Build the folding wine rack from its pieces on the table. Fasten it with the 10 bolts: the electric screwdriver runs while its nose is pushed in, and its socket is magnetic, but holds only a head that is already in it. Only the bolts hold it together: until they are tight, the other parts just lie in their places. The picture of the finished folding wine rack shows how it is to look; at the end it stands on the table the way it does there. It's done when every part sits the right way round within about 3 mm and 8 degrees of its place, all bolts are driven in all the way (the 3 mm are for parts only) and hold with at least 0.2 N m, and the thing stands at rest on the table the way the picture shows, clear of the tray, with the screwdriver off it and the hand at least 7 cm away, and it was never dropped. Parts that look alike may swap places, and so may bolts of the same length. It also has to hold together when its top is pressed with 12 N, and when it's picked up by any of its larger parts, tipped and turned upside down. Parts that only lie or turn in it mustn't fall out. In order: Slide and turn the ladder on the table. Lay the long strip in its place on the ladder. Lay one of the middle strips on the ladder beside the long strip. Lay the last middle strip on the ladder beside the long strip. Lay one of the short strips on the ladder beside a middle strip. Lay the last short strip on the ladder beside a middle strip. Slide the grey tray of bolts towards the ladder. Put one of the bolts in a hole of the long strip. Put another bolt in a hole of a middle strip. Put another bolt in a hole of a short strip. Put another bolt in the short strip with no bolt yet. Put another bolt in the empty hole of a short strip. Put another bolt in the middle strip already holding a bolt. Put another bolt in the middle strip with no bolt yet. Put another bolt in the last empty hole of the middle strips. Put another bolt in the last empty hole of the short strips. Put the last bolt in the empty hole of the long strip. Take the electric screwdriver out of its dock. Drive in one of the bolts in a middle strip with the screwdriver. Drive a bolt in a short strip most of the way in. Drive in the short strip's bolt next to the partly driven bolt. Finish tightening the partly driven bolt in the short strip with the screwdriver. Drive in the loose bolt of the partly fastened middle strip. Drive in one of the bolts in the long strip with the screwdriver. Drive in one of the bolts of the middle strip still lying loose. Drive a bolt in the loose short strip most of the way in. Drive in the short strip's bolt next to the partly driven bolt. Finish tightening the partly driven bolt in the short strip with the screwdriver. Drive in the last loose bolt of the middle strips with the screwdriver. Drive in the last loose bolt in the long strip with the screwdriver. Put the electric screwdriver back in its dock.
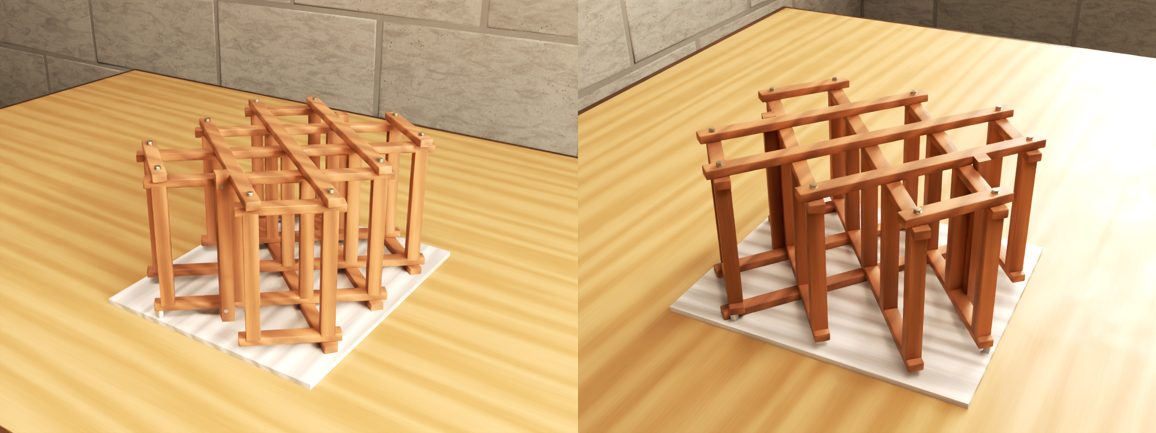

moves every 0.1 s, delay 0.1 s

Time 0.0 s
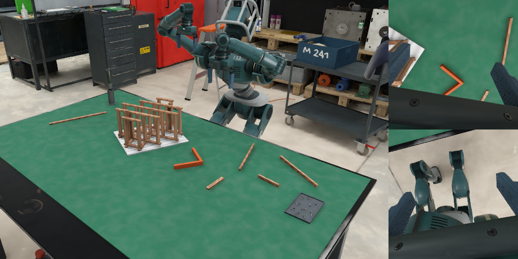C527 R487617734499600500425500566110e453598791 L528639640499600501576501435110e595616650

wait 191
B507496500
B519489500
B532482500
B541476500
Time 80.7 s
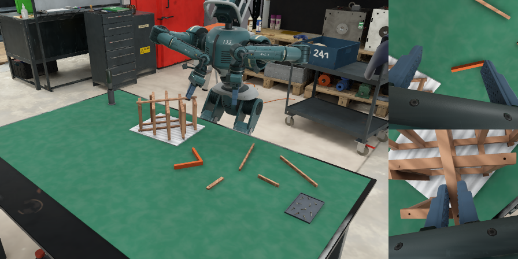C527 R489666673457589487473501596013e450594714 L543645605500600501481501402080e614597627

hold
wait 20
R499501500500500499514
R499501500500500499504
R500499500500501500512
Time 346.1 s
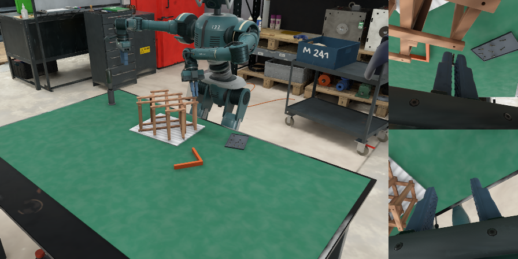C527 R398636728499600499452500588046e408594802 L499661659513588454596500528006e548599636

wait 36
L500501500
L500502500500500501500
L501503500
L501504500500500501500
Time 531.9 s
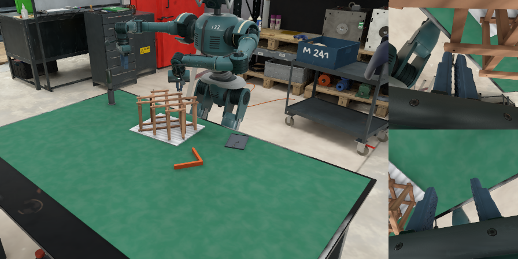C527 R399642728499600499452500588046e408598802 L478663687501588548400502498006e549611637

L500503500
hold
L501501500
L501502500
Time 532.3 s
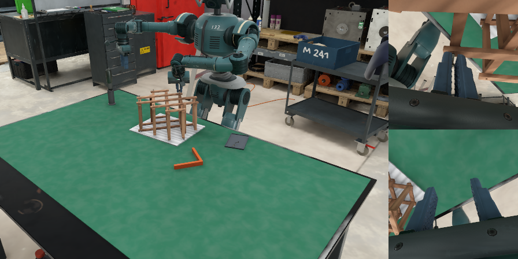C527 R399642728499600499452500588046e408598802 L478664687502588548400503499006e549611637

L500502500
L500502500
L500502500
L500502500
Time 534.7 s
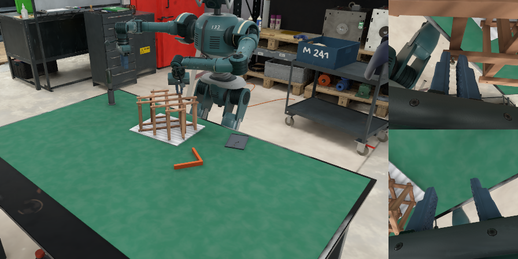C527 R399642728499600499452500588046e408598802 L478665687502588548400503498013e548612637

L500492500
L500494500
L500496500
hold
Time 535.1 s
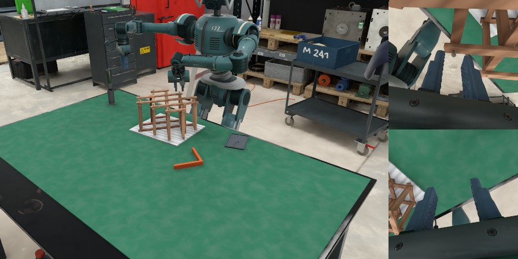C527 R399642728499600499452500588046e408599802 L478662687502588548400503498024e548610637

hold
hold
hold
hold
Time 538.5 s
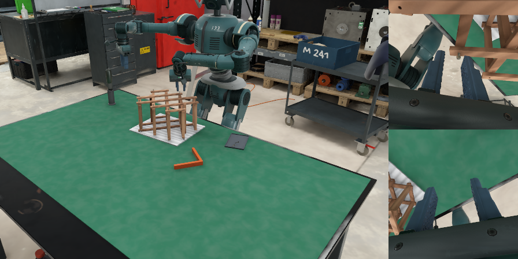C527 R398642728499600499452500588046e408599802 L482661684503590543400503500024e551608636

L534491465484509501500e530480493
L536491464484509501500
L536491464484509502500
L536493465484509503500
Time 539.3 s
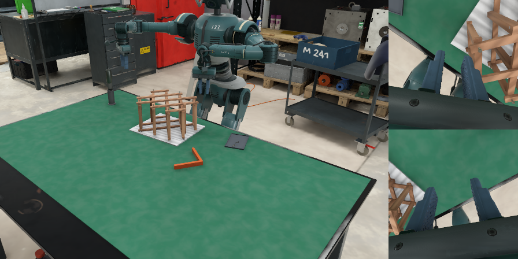C527 R398642728499600499452500588046e408598802 L514655652500600493404502528024e589596635

L530510469485509505500
L526519472485509506500
L521528475485509507500
L518535478486509507500
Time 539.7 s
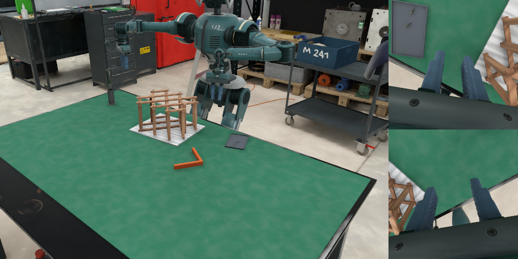C527 R399642728499600499452500588046e408598802 L525660640491596474408502539024e604598640

L517538479486509508500
L517538480486509509500
L517538481486509509500
L517538480486509509500
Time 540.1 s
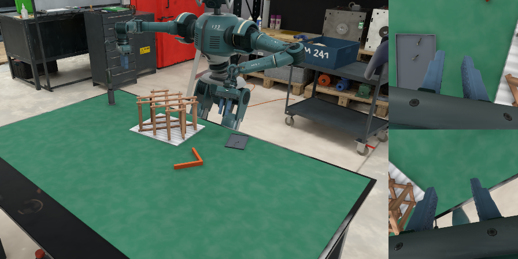C527 R399642728499600499452500588046e408598802 L534678629473585454415502553024e620602651

L516537480487509510500
L516536482488509510500
L515535484489508510500
L513532485491508509500
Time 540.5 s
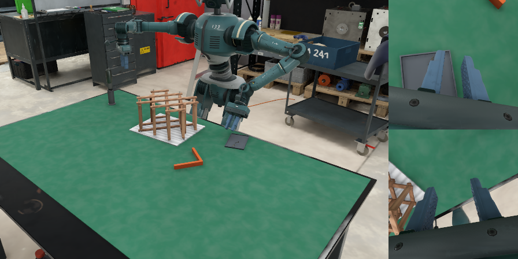C527 R399642728499600499452500588046e408598802 L542693621455570444423502564024e622605653

L510524489493506507500
L507516493495504505500
L503508496497503503500
L500503499
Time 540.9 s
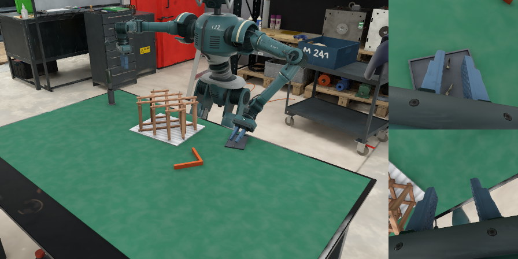C527 R399642728499600499452500588046e408598802 L546703617445560442428501570024e620609652

hold
hold
hold
hold
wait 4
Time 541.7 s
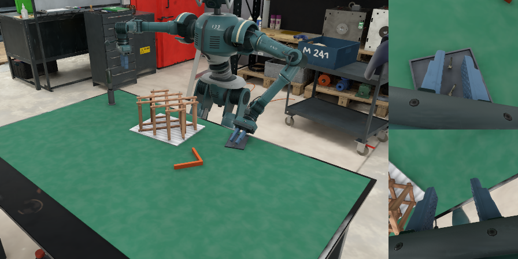C527 R399642728499600499452500588046e408598802 L546703617444559442429501570024e620609652

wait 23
L500500500500500500497
L500501500500500500507
L501502500500500500495
L501504500
L500505500500500500497
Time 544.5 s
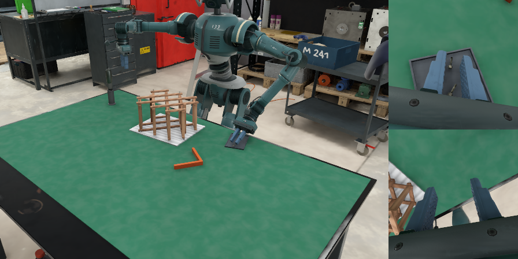C527 R399642728499600499452500588046e408598802 L546704617444559442429501570016e619610652

L500504499
L500504499
L500503500
L500502500
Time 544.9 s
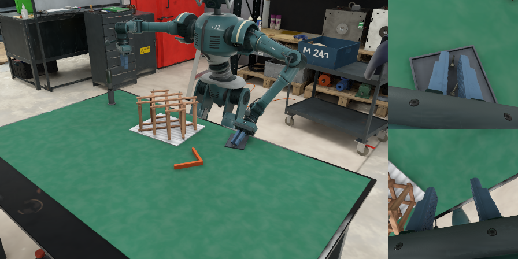C527 R399642728499600499452500588046e408598802 L546706616444559442429501570013e619611651

L500502500
L500502500
L500502500
L500503500
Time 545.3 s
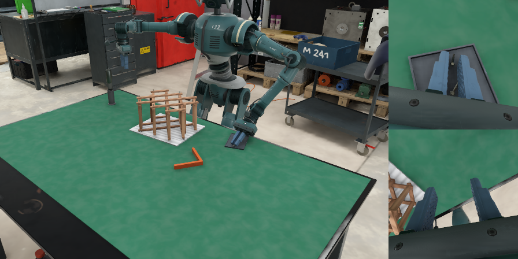C527 R399642728499600499452500588046e408598802 L546706616444559442429501570013e618612651

L500500500
hold
hold
hold
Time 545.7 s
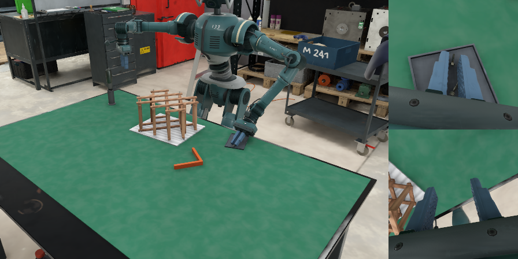C527 R399642728499600499452500588046e408598802 L546706616444559442429501570013e618611651

hold
hold
hold
L501501500
L501501500500500500487
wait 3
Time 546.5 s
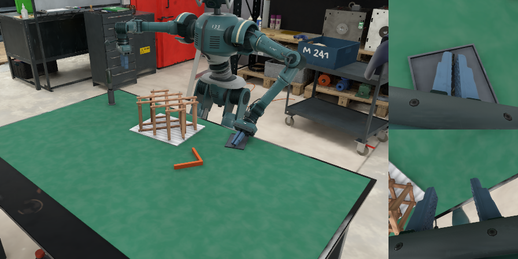C527 R398642728499600499452500588046e408598802 L546706616444559442429501570006e618611651

hold
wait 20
L500498500
L499493501
L495482503502498498500
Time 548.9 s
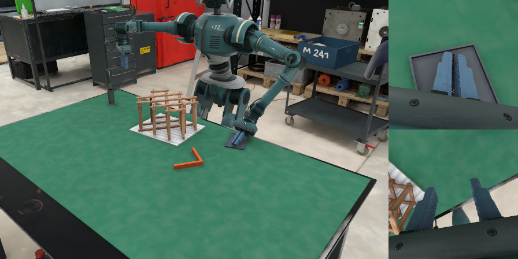C527 R399642728499600499452500588046e408598802 L546705617444559442429501570006e619611652

L490473507504496496500
L486469512506494494500
L483468515508493493500
L481468517510492492500
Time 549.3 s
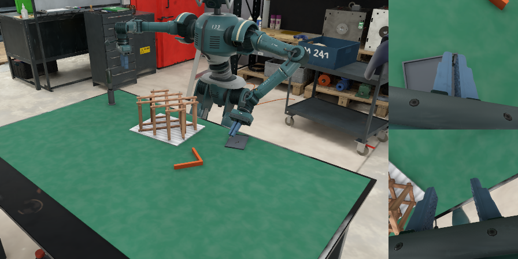C527 R399642728499600499452500588046e408598802 L541694620452567443424501565006e622606653

L480467520512492491500
L479465522513492491500
L479464521513491491500
L479465521512491491500
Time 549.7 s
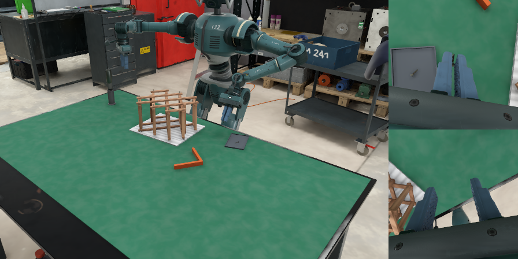C527 R399642728499600499452500588046e408598802 L531676630471583453416501553006e617604649

L479465521512491492500
L478466521513491493500e463492478
L477466522514491493500
L475471523514491493500
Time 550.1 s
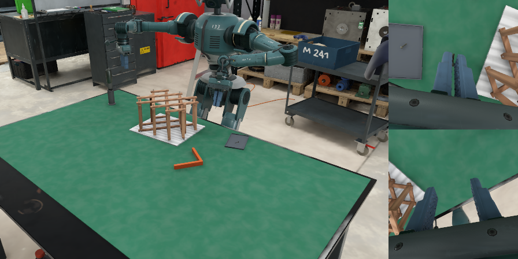C527 R399642728499600499452500588046e408598802 L523663639484592465410501544006e607602642

L472479526514491494500
L468487529513491495500
L465495532514491495500
L464500534514491496500
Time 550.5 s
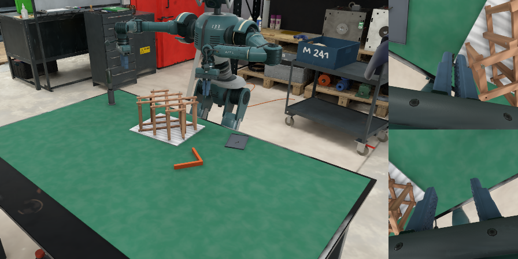C527 R399642728499600499452500588046e408598802 L510655651496599484405501532006e586600634

L463502534514491496500e450503498
Re500501500 L462502533514491497500
L462501533514491498500e458508505
L463503534515491498500
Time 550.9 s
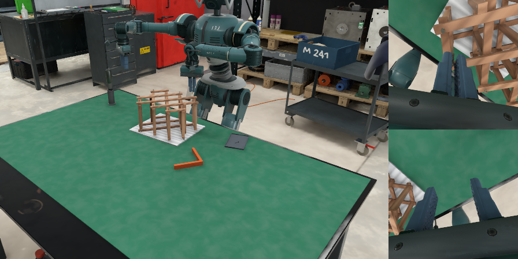C527 R398641727499600499452500588046e408598802 L491655668503600508401502517006e559602634

L463506534515491498500
L461504534514491499500
L461504534514492500500
L462504532514492500500e471513514
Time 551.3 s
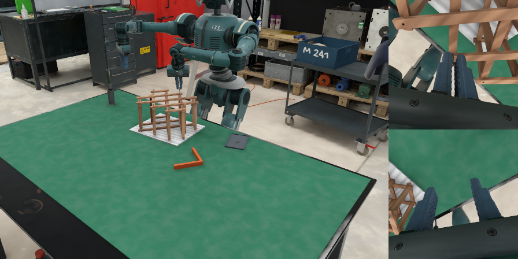C527 R398642728499600499452500588046e408598802 L476657681503596528400502506006e546607637

L463504531514492501500
L469504526512493501500
L479502518508495501500
L488501510504497501500
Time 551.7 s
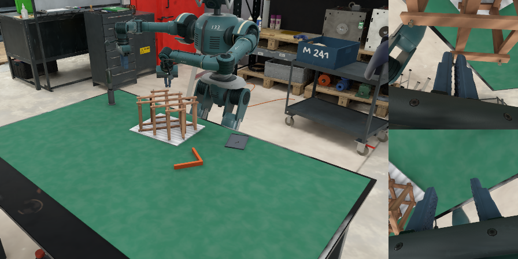C527 R398642728499600499452500588046e408598802 L461659693499589546400502495006e534613644

L495500504
hold
hold
hold
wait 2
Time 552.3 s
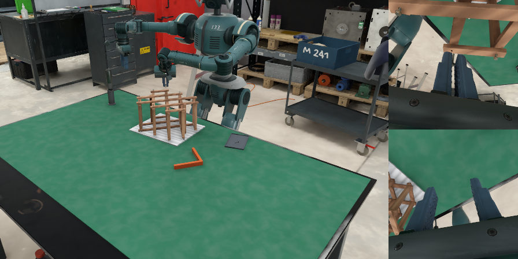C527 R399642728499600499452500588046e408598802 L459659695498588548400501493006e532615645

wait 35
L500501500
L500501501
L500502502
L500503504
L500503505
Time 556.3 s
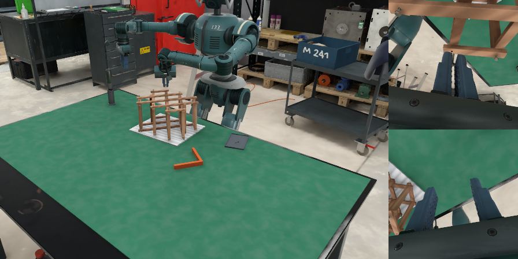C527 R399642728499600499452500588046e408598802 L459659696498588548400501493006e532615645

L499503504
L499503504
L500503504
L500503505
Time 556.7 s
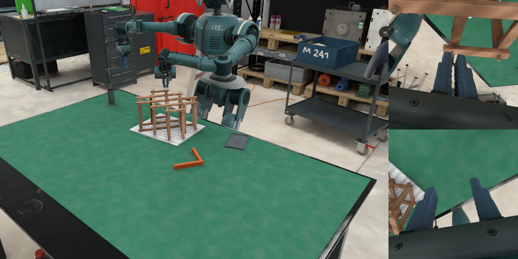C527 R398642728499600499452500588046e408598802 L459661698498588548400501493006e531616646

L500503505
L500503504
L500503503
L500503503500500499500
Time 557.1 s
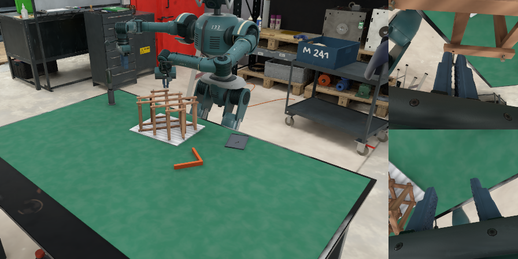C527 R399642728499600499452500588046e408598802 L459662699498588548400501493006e530617646

L500504502
L500504501
L500503500
hold
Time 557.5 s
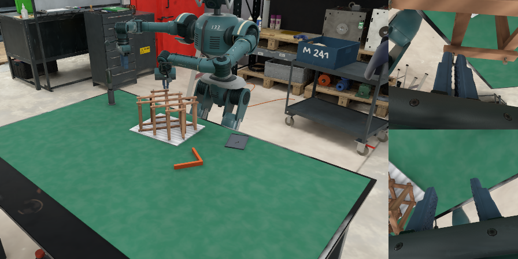C527 R399642728499600499452500588046e408598802 L459664700499588548400502493006e530618647

L500501500
L500502500
L500502500
L500500500
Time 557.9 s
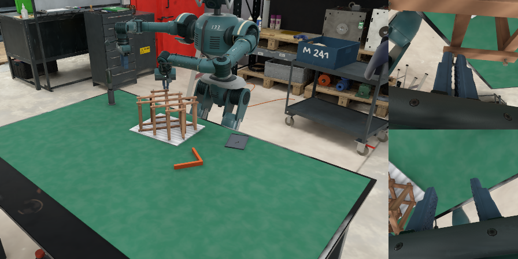C527 R399642728499600499452500588046e408598802 L459664700498588548400502493006e530618647

hold
hold
hold
hold
hold
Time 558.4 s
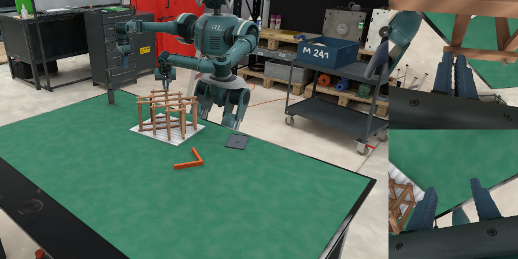C527 R399642728499600499452500588046e408598802 L459664700499588548400502493006e530618647

hold
hold
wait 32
L500499500
hold
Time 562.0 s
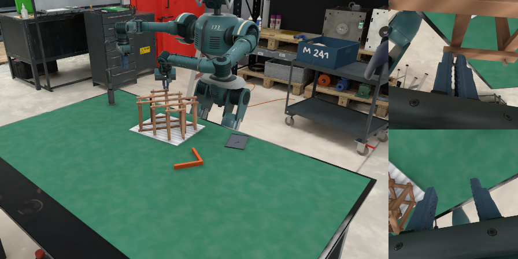C527 R399642728499600499452500588046e408598802 L459664700499588548400502493006e530618647

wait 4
L500501501
hold
L500501500
L500501500
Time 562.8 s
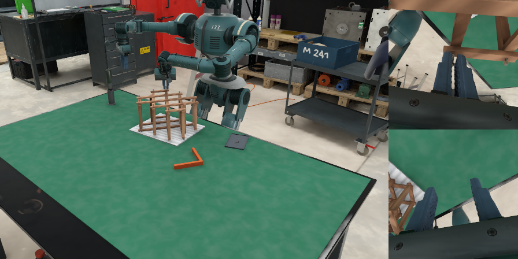C527 R399642728499600499452500588046e408598802 L459664700499588548400502493006e530618647

L500502500
L500502500
L500502500
L499502500
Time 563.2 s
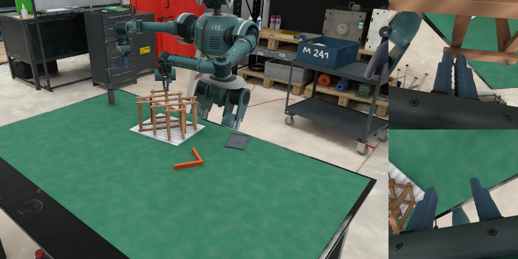C527 R399642728499600499452500588046e408598802 L459665700499588548400502493006e530618647

L499503500
hold
L500502501
hold
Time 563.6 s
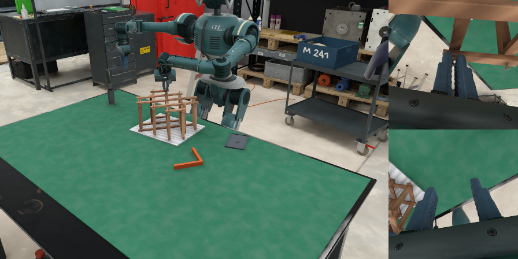C527 R399642728499600499452500588046e408598802 L459666700499588548400502493006e530619647

L500501500
L500501500
L500502500
hold
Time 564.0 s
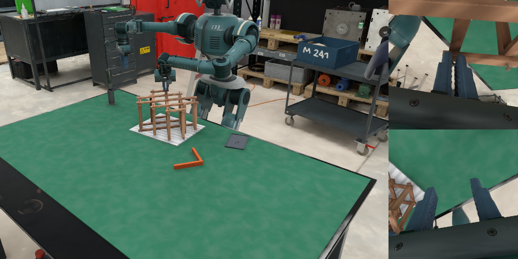C527 R399642728499600499452500588046e408598802 L459666701499588548400502493006e530619648

L500500500
hold
hold
hold
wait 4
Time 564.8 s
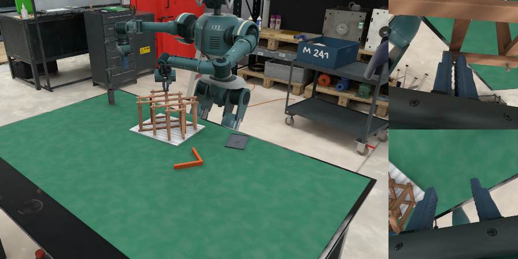C527 R399642728499600499452500588046e408598802 L459666701499588548400502493006e530619648

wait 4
L500501500500499500500
hold
hold
L499501499
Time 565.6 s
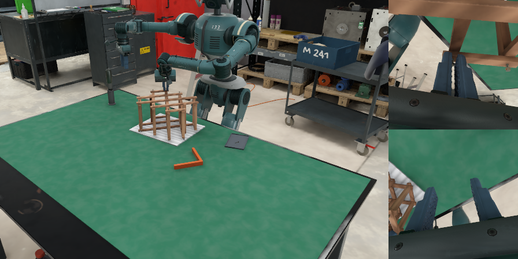C527 R399642728499600499452500588046e408598802 L459666701498588548400502492006e530619647

hold
L500501499
hold
L501501499
L501501500
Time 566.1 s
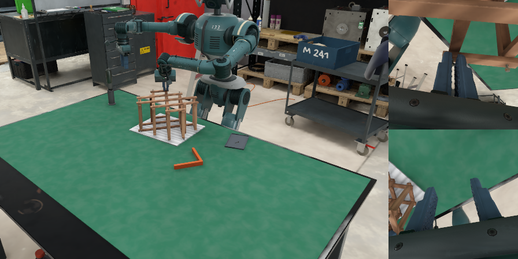C527 R399642728499600499452500588046e408598802 L459666700498588548400502493006e530619647

hold
L501501501
hold
L500501502
